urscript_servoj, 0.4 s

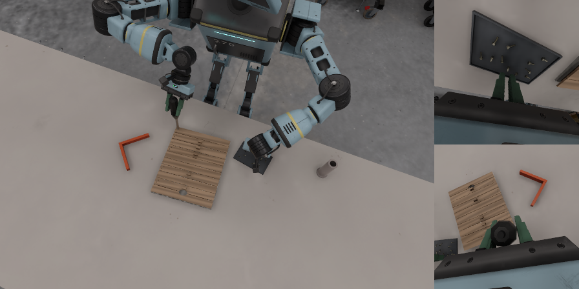R joints 141 36 -101 123 -110 86 -82, 517 -144 953, 54 -10 -83, -18 -98 0, 35. L joints 131 31 -122 85 118 -81 -140, 501 212 791, -38 2 -93, -6 -100 0, 9. Torso joints 342. Base. Camera 1010 138 1811, -42 -8 -90, -28 96 5
servoj([2.4608, 0.6313, -1.7650, 2.1505, -1.9172, 1.4967, -1.4260]) # right
rq_move(174) # right
servoj([2.2950, 0.5357, -2.1252, 1.4776, 2.0553, -1.4099, -2.4389]) # left
rq_move(234) # left
set_torso([0.342])
set_base([0.000, 0.000, 0.0000])

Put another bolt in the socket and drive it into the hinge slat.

servoj([2.4489, 0.6301, -1.7721, 2.1517, -1.9277, 1.4922, -1.4198]) # right
rq_move(255) # right
servoj([2.2569, 0.5340, -2.1313, 1.4603, 2.0478, -1.3731, -2.4025]) # left
rq_move(233) # left
set_torso([0.346])
